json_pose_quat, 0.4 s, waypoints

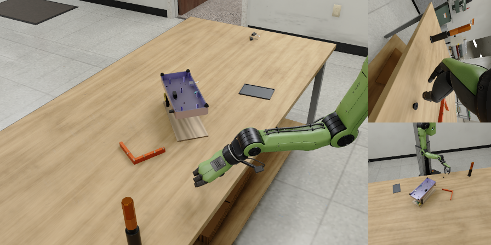R 552 -290 54, 24 -52 -82, 90 43 0, 17, tips 15 24 125, 15 69 125, 6 44 74, -10 40 66. Base. Camera 774 589 937, -15 -80 -58, -98 21 -4
{"arm": {"position": [0.552, -0.290, 0.054], "rotation": [0.254, 0.509, 0.806, -0.161], "gripper": 0.017, "thumb": [0.015, 0.024, 0.125], "index": [0.015, 0.069, 0.125], "middle": [0.006, 0.044, 0.074], "ring": [-0.010, 0.040, 0.066]}, "base": [0.000, 0.000, 0.000]}

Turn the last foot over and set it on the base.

{"arm": {"position": [0.524, -0.335, 0.054], "rotation": [0.245, 0.546, 0.783, -0.172], "middle": [0.006, 0.044, 0.073]}, "base": [0.000, 0.000, 0.015]}
